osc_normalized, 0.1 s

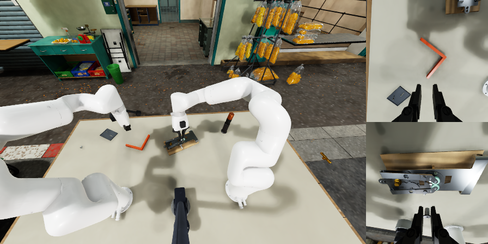R 391 -33 125, -37 -6 -93, 31 -95 -6, 14. L 429 310 202, 0 0 -100, -96 -29 0, 21. Camera -82 -6 805, 65 -5 -76, -8 -100 0

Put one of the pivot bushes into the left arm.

[0.043, 0.082, -0.035, -0.024, 0.025, -0.004, 0.79, 0.000, 0.000, 0.000, 0.000, 0.000, 0.000, 0.53]
